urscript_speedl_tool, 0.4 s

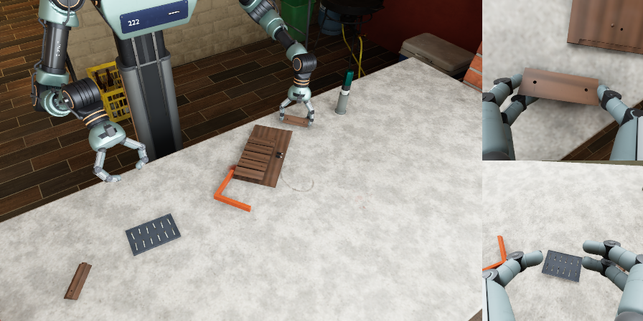R -288 700 653, 48 71 -52, -73 0 -68, 47, tips 0 -33 130, 12 32 131, -12 32 131. L 221 945 1195, -6 98 -19, -98 -2 20, 88, tips 0 55 146, 12 -59 146, -12 -40 145. Base. Camera 964, 0 70 71, 100 0 0

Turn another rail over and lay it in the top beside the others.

speedl(in_tool([0.000, 0.000, 0.000, 0.00, 0.00, 0.00]), a=5) # right
rq_move(160) # right
set_thumb([0.000, 0.000, 0.000]) # right
set_index([0.000, 0.000, 0.000]) # right
set_middle([0.000, 0.000, 0.000]) # right
speedl(in_tool([0.000, 0.000, 0.000, 0.00, 0.00, 0.00]), a=5) # left
rq_move(72) # left
set_thumb([0.000, 0.004, 0.000]) # left
set_index([0.000, 0.005, 0.000]) # left
set_middle([0.000, -0.024, 0.002]) # left
set_base([0.000, 0.000, 0.000])
